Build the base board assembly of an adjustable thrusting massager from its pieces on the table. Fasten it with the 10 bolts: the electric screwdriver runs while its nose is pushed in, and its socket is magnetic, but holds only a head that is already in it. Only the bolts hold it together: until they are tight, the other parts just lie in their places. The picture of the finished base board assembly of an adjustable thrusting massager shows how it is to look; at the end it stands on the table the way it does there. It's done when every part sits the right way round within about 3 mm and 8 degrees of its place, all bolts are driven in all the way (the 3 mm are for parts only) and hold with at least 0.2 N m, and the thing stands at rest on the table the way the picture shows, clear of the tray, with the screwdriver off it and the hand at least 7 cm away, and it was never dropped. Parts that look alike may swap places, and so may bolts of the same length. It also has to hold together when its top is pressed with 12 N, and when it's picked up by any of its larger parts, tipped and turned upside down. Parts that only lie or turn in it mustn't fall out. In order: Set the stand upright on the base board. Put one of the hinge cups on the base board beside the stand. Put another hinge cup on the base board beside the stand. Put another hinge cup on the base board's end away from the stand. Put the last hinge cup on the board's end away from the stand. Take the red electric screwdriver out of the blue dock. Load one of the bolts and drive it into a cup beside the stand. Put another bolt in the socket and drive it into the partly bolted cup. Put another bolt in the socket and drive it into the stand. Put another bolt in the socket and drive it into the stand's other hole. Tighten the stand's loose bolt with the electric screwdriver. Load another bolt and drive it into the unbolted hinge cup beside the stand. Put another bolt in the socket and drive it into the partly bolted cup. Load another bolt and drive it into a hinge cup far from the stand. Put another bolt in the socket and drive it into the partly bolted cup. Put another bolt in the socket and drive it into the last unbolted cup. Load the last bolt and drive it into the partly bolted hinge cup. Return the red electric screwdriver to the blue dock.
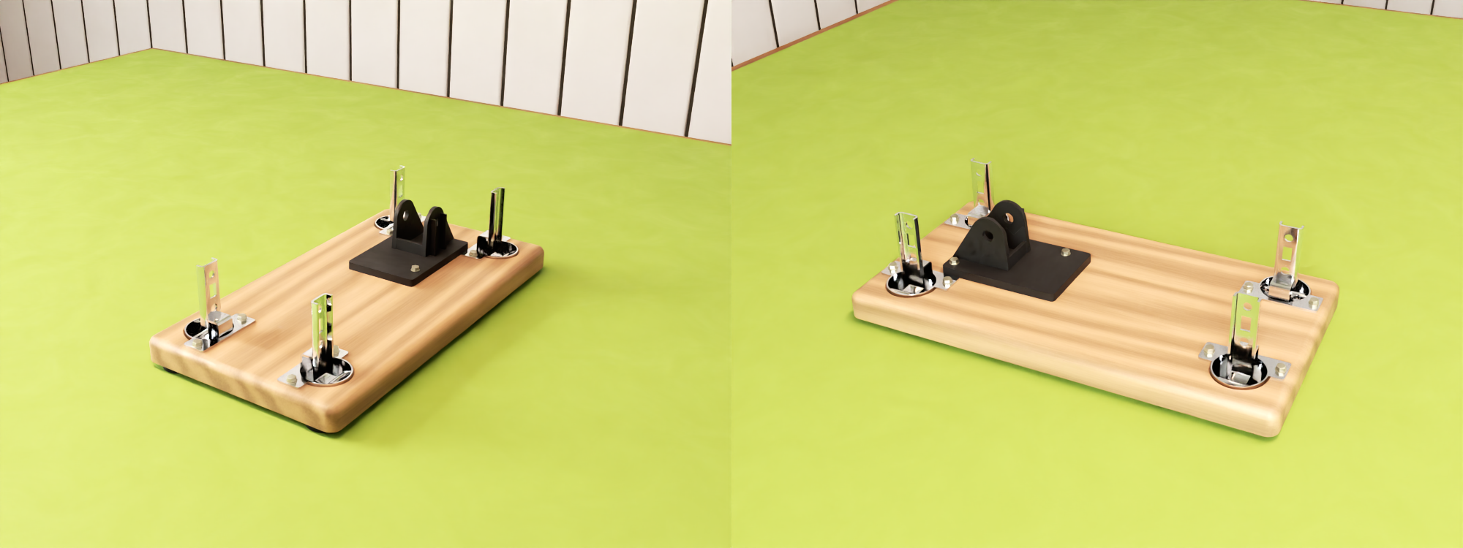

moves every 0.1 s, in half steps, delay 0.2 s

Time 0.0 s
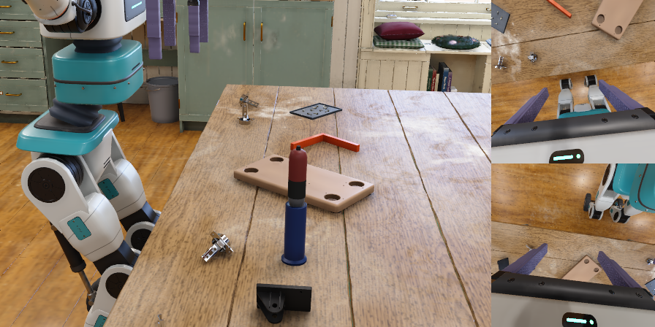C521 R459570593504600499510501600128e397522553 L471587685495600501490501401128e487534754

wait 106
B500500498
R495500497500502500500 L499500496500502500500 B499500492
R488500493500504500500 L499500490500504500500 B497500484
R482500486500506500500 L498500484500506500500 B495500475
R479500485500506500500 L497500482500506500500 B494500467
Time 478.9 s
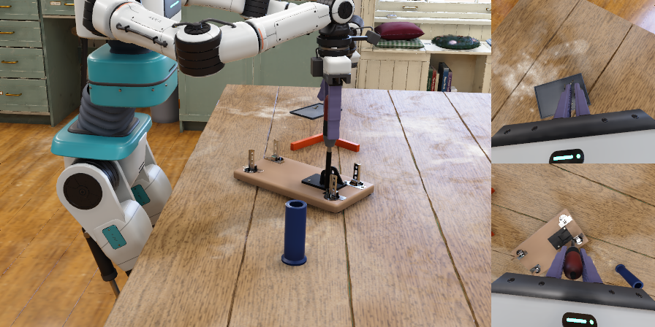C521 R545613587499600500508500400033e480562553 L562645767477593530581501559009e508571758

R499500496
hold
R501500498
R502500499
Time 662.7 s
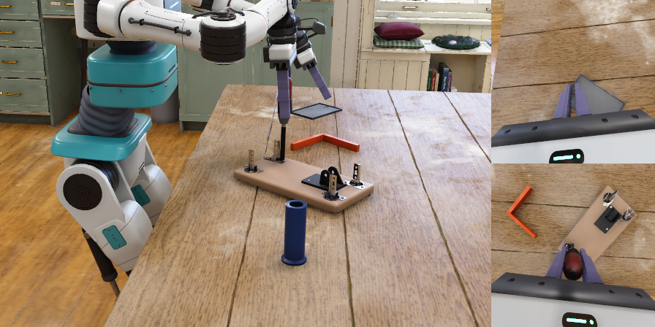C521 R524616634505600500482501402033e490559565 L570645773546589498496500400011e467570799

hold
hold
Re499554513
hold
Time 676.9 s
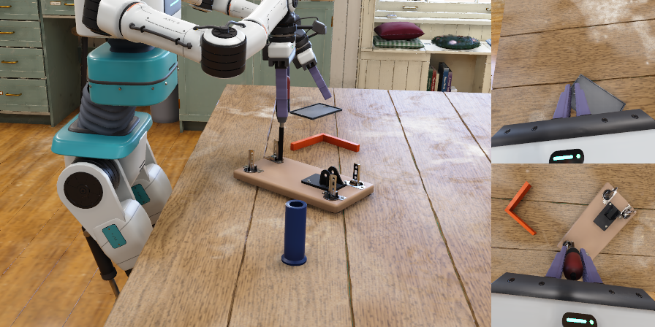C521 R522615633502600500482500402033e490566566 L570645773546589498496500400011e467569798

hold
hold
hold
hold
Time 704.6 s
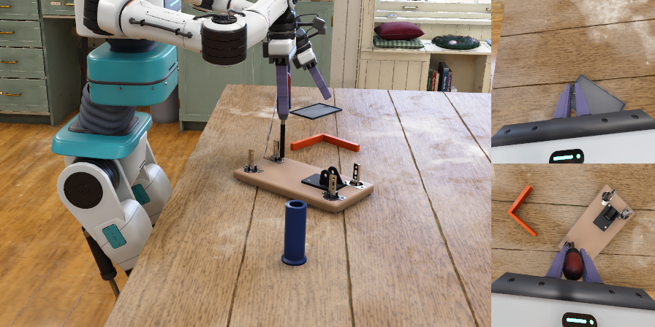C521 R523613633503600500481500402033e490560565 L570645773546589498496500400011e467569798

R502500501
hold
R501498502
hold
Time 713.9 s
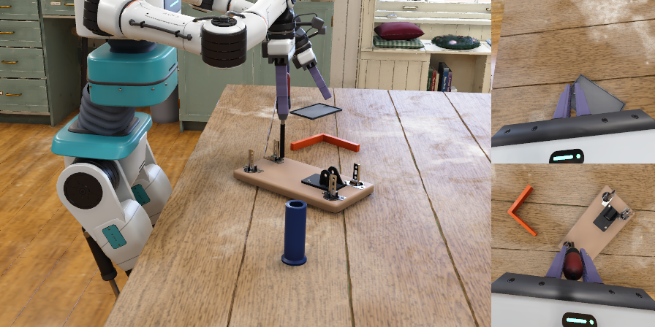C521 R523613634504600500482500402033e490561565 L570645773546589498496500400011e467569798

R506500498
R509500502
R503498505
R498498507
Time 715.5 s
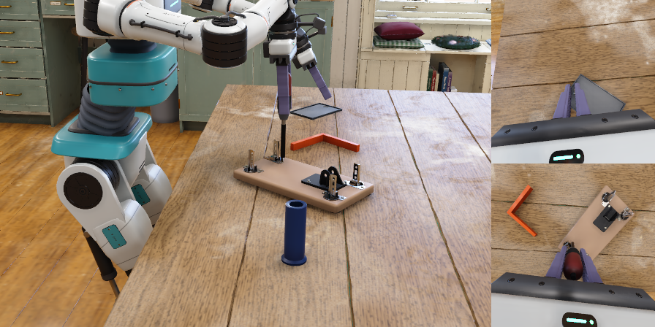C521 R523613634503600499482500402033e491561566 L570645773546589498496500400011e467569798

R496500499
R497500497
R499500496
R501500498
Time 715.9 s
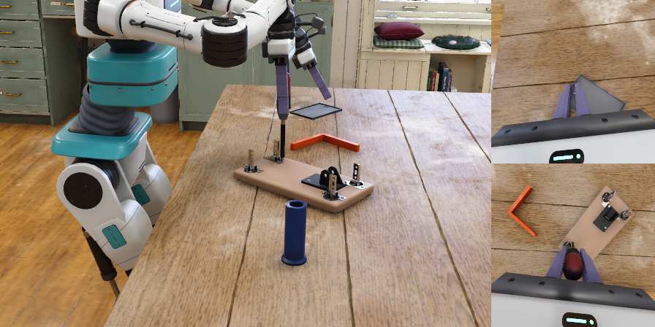C521 R523613634504600499482500402033e491561566 L570645773546589498496500400011e467569798

R504500499
R504498501
R503498503
hold
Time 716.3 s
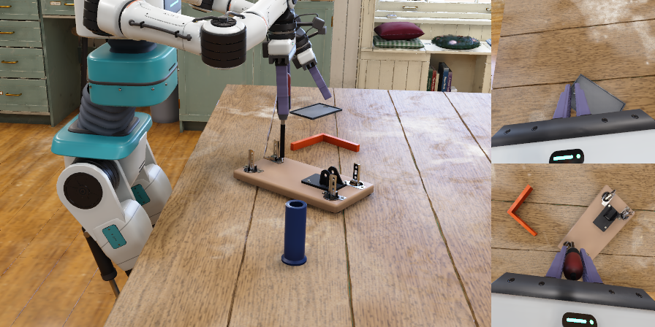C521 R523613633503600500482501402033e490561565 L570645773546589498496500400011e467569798

R499500502
R496500501
hold
R498500499
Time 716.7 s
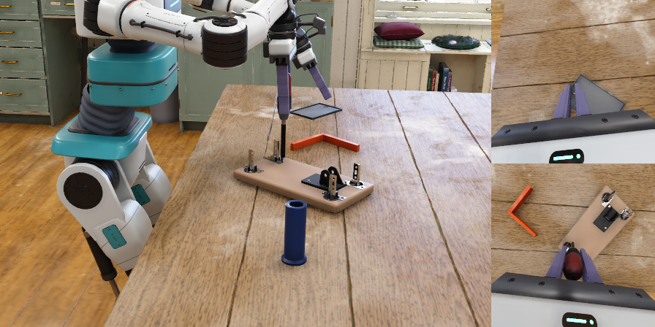C521 R523613634504600499482500402033e491561566 L570645773546589498496500400011e467569798

R499500498
R501500498
hold
hold
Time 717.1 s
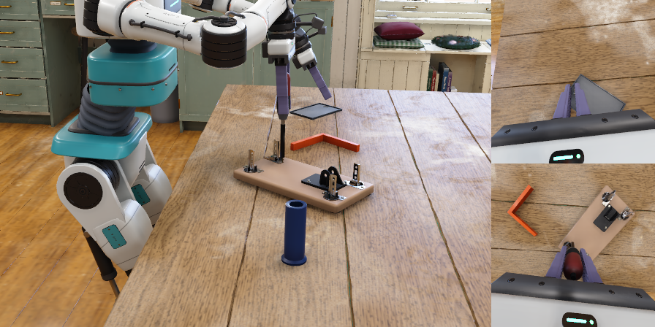C521 R523613634504600500482501402033e490561565 L570645773546589498496500400011e467569798

R500500500
hold
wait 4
Re501540510
hold
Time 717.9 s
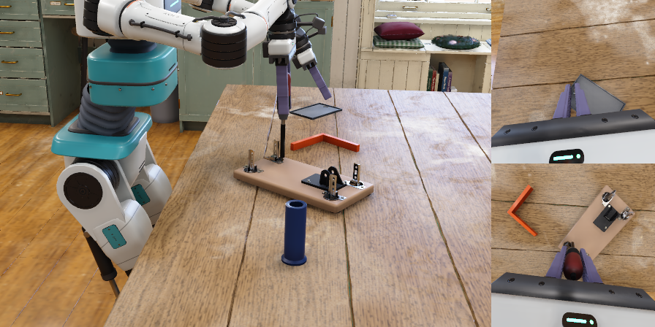C521 R523613634503600500482500402033e490561565 L570645773546589498496500400011e467569798

hold
hold
R502498499501500502500
R501498502
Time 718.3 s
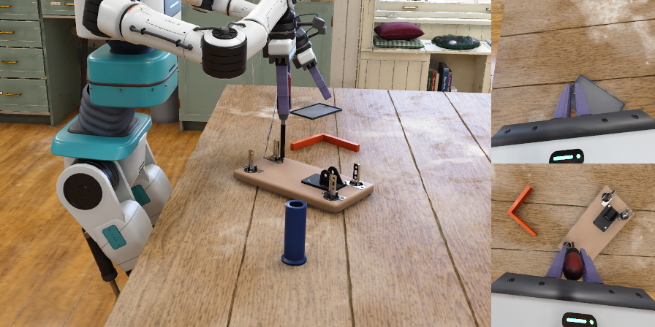C521 R523613633503600500482500402033e490566567 L570645773546589498496500400011e467570798

R499500502
R498500501
R498500499
hold
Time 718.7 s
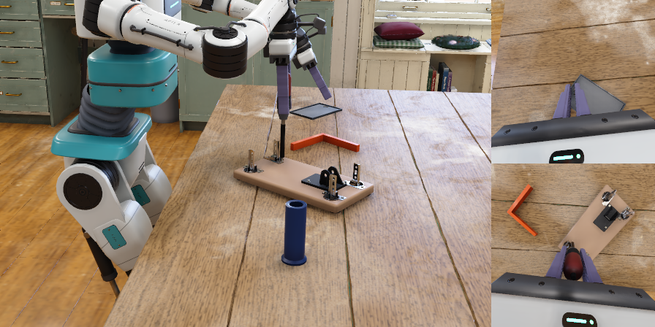C521 R523613634503600500482500402033e491566567 L570645773546589498496500400011e467570798

R499500498
hold
R502500499
R502498501
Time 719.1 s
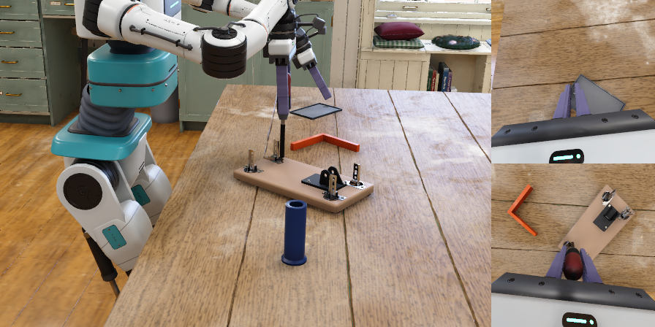C521 R523613633503600500482501402033e490566567 L570645773546589498496500400011e467570798

R502500501
hold
hold
R502498499
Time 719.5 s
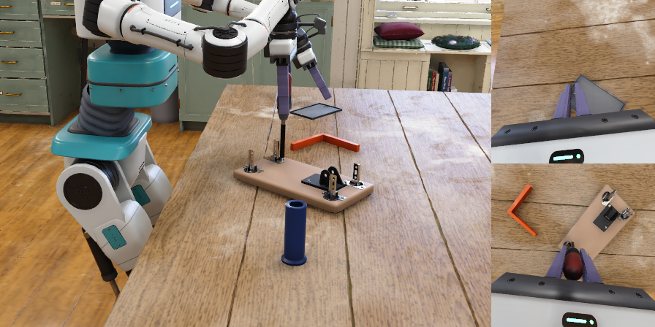C521 R523613634502600500482500402033e491566567 L570645773546589498496500400011e467570798

hold
hold
hold
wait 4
R500496500e500490500
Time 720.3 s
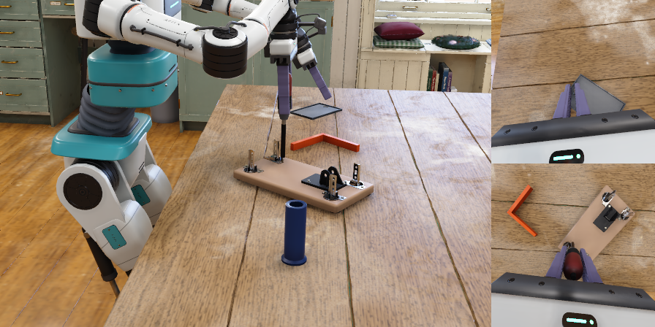C521 R524613633503600500482500402033e491566567 L570645773545589498496500400011e467570798

R500492500e501480498
R500490500
R500490500e501482498
hold
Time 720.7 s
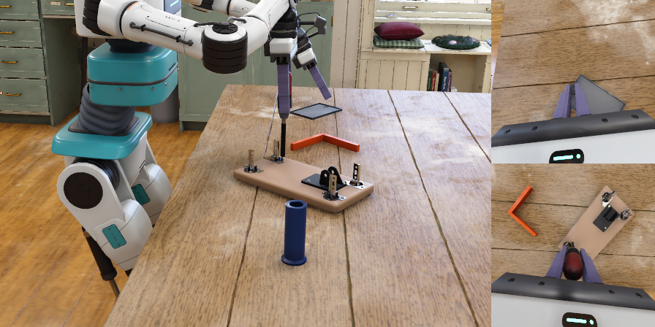C521 R524612633503600500482500402033e491564567 L570645773545589498496500400011e467569798

R500496500e501484498
hold
hold
R498496501
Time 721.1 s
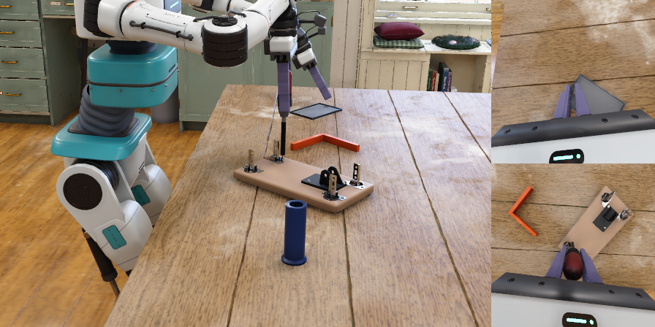C521 R524611633503600500482500402033e491561566 L570645773545589498496500400011e467570798

hold
R500498500
hold
hold
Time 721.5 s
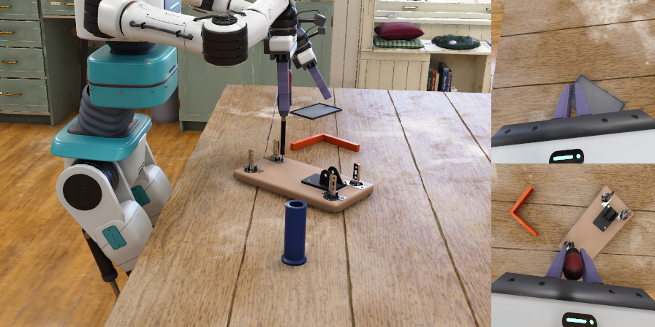C521 R523611634503600500482500402033e491560566 L570645773546589498496500400011e467570799

hold
hold
hold
hold
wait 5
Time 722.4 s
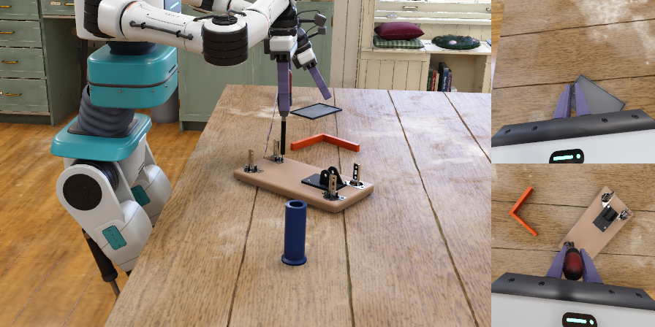C521 R523611634503600500482500402033e491560566 L570645773545589498496500400011e467570799

hold
hold
hold
hold
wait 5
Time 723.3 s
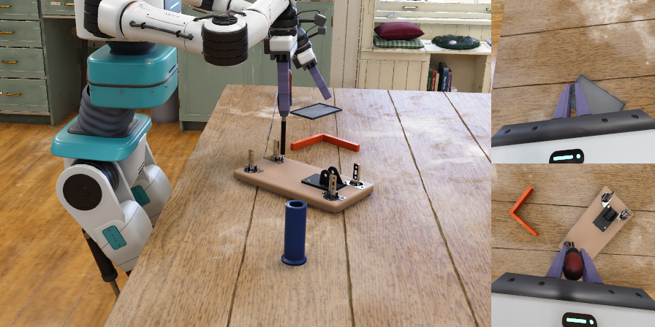C521 R523611634503600500482500402033e491560566 L570645773546589498496500400011e467570799

hold
hold
hold
hold
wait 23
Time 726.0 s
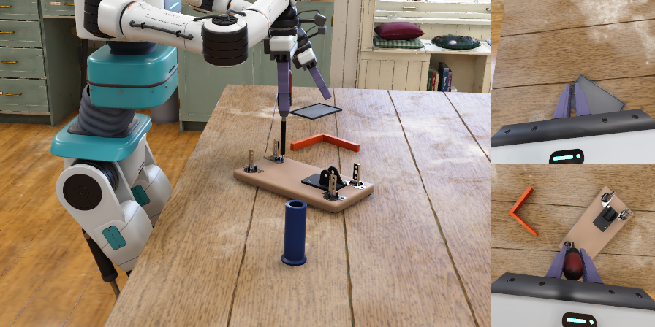C521 R523611634503600500482500402033e491560566 L570645773545589498496500400011e467570799

hold
hold
hold
hold
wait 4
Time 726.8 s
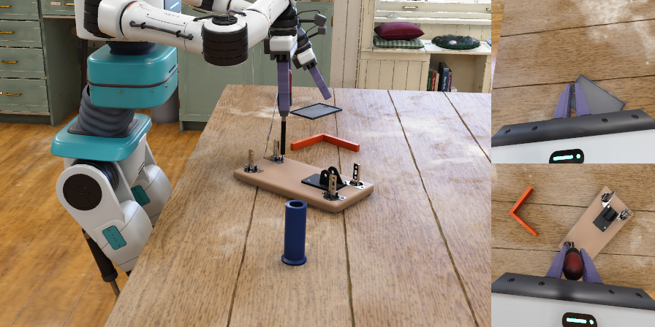C521 R523611634503600500482500402033e491560566 L570645773545589498496500400011e467570799

hold
hold
hold
hold
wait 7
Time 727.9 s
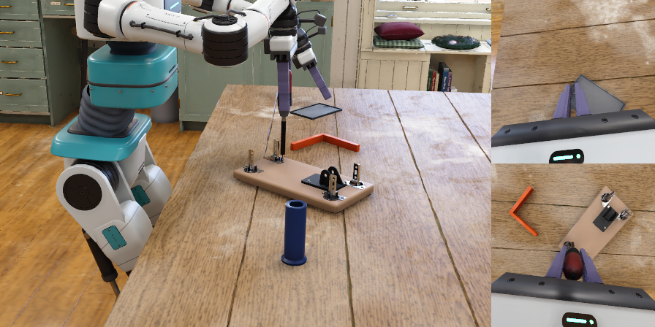C521 R523611634503600500482500402033e491560566 L570645773545589498496500400011e467570799

hold
hold
hold
hold
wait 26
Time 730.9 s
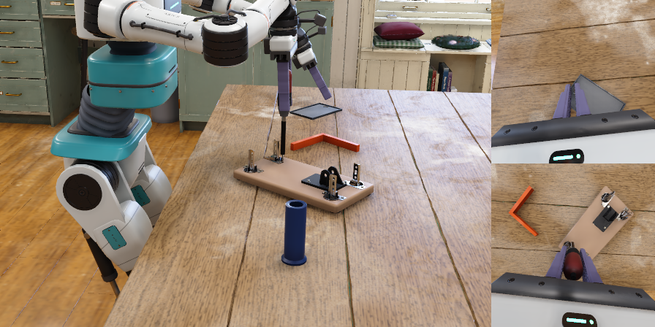C521 R523611634503600500482500402033e491560566 L570645773545589498496500400011e467570799

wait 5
R500498500500496500500
R498498501500486500500
R494500502500470500500
R492500502500450500500
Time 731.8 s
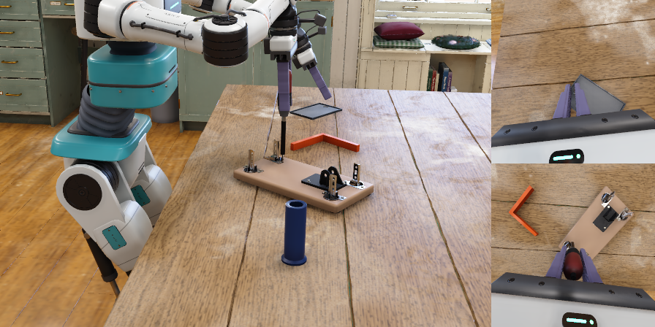C521 R523611634503600500483500401033e491560566 L570645773545589498496500400011e467570799

R492500502500434500500
R496498501500428500500
R499498502500432500500
R499496502500450500500
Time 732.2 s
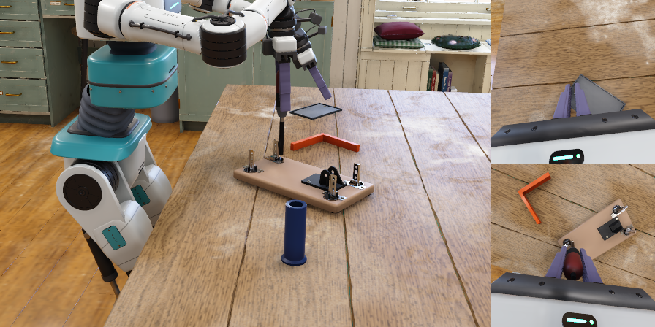C521 R522611633503600501519500402033e490560565 L570645773546589498496500400011e467570799

R498496501500470500500
hold
R500500500500498500500
hold
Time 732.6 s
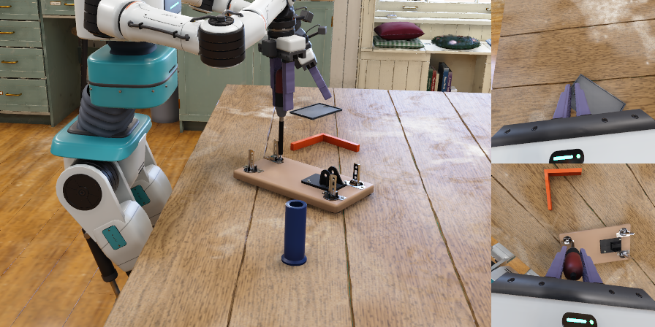C521 R521611633502600502555500417033e489560564 L570645773545589498496500400011e467570799

R500498500500500500500
hold
hold
hold
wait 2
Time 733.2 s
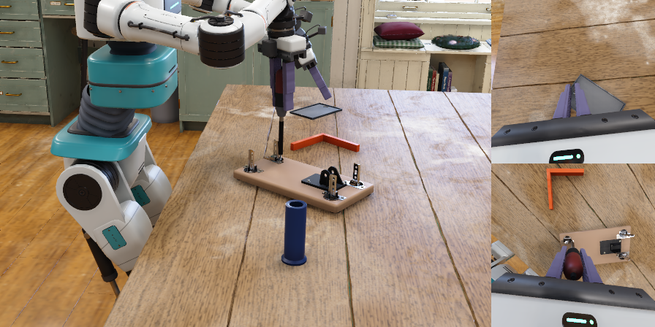C521 R521611633502600502556500417033e489560564 L570645773545589498496500400011e467570799

hold
hold
hold
hold
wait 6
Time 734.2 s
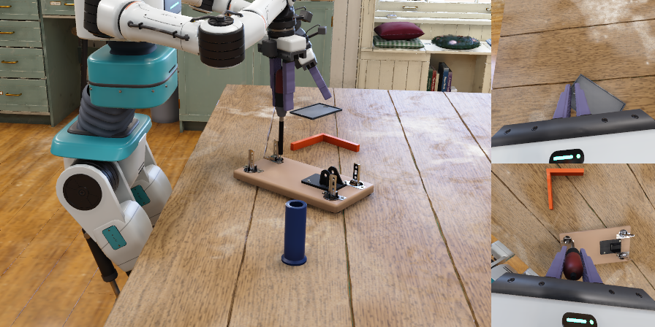C521 R521611632502600502556500417033e489560564 L570645773545589498496500400011e467570799

hold
hold
hold
hold
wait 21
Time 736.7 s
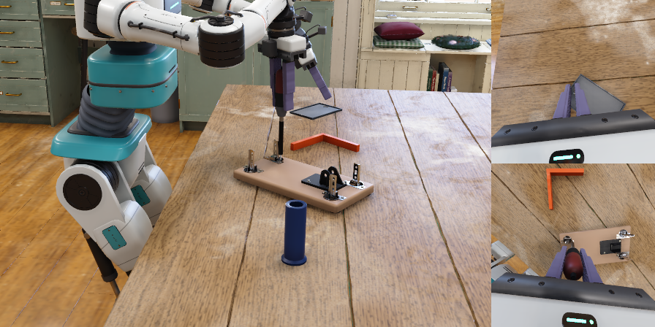C521 R521611632502600502556500417033e489560564 L570645773545589498496500400011e467570799

hold
hold
hold
hold
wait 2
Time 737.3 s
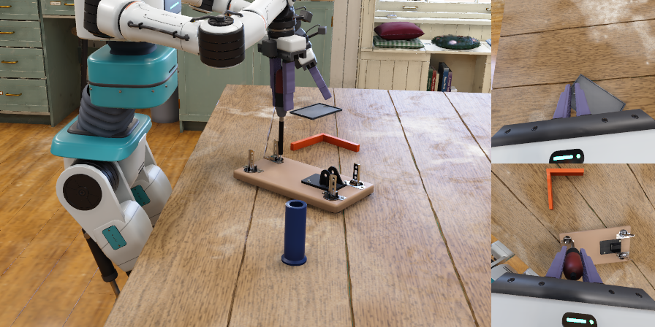C521 R521611632502600502556500417033e489560564 L570645773545589498496500400011e467570799

hold
hold
hold
hold
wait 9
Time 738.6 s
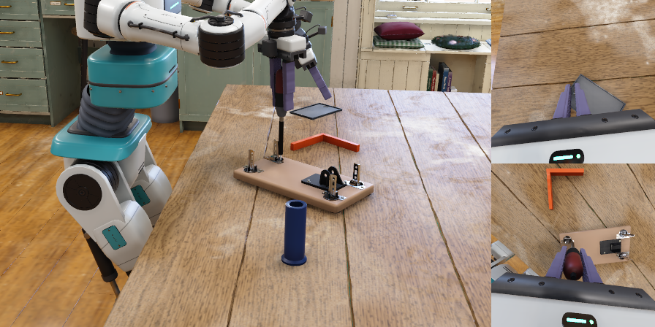C521 R521611632502600502556500417033e489560564 L570645773545589498496500400011e467570799

R500500500
R500504500
R500508500
R502508501
R504504501
R502502501
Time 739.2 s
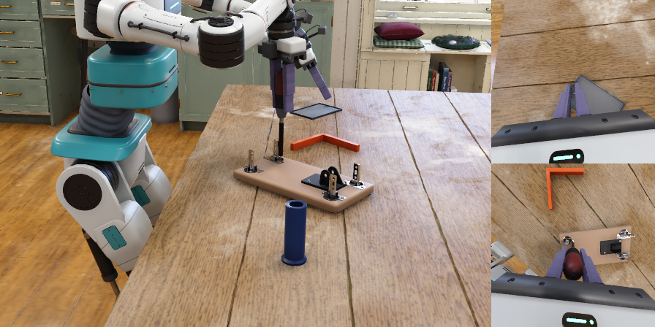C521 R521612632502600502556500417033e489561564 L570645773545589498496500400011e467570799

R499500502500498500500
R497500503
R494500502
R496500499
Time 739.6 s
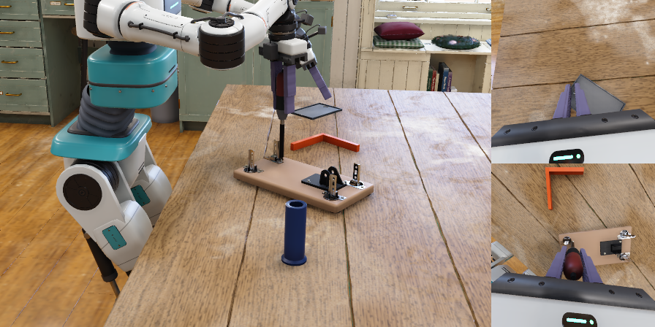C521 R522613633502600501556500417033e489561564 L570645773546589498496500400011e467570799

R499500496
hold
R501500498
hold
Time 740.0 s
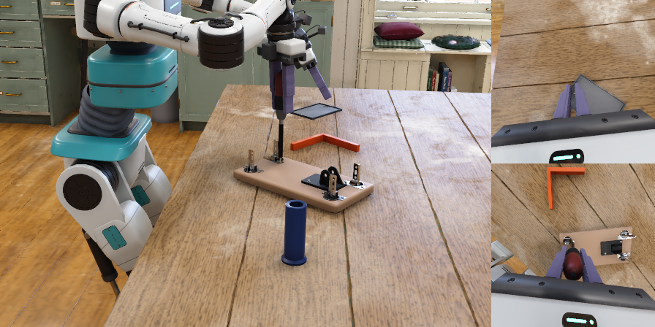C521 R521613633502600502557500418033e489561563 L570645773546589498496500400011e467570799

R504500499
R502498501
R501498504
hold
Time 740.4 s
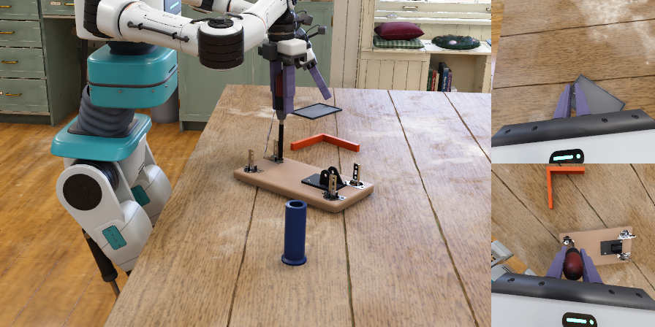C521 R522613632502600502557501418033e489561564 L570645773546589498496500400011e467570799

R499500502
R498500501
hold
R500498500
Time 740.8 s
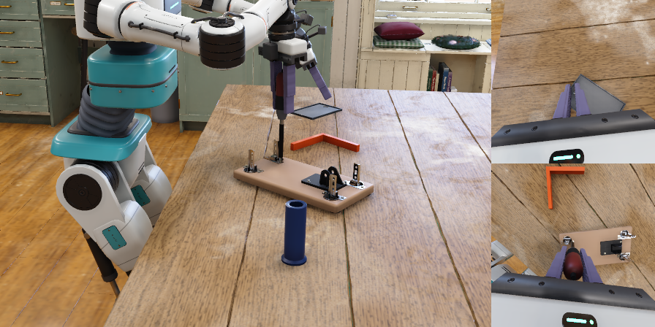C521 R522613633502600501557500418033e490561564 L570645773545589498496500400011e467570799

R502500501
R506500500
R507500502
hold
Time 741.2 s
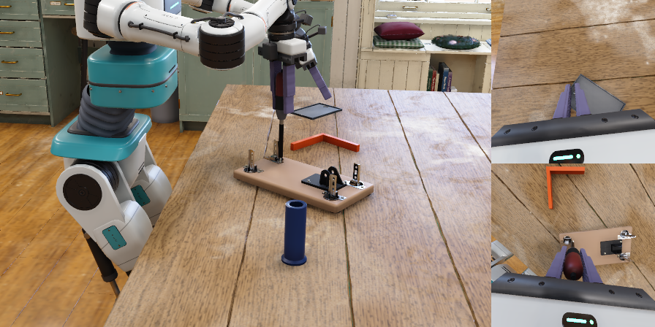C521 R522613633502600501557500418033e489561564 L570645773546589498496500400011e467570799

R499498502
hold
R496498501
R498500499
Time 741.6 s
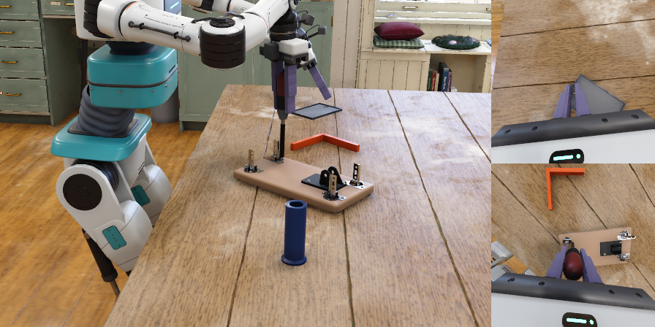C521 R522613633502600502557500418033e490561564 L570645773546589498496500400011e467570799

R499500496
hold
R501500498
hold
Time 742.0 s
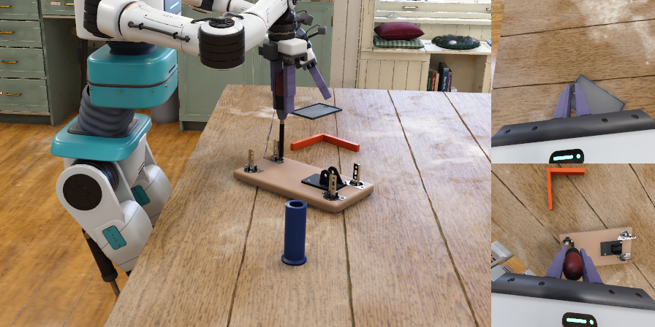C521 R522613633502600502557500418033e489561564 L570645773546589498496500400011e467570799

R502500499
R502500501
R501500504
hold
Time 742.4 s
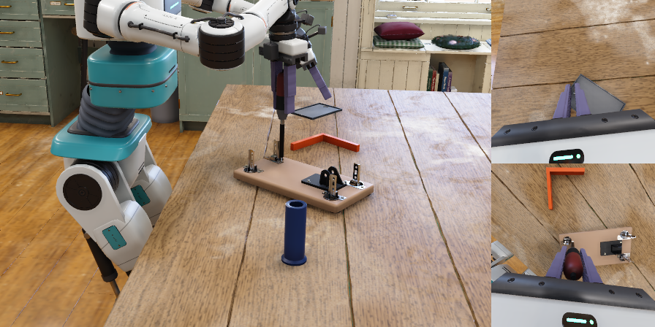C521 R522613633502600502557501418033e489561564 L570645773546589498496500400011e467570799

R498500501
hold
R498498499
hold
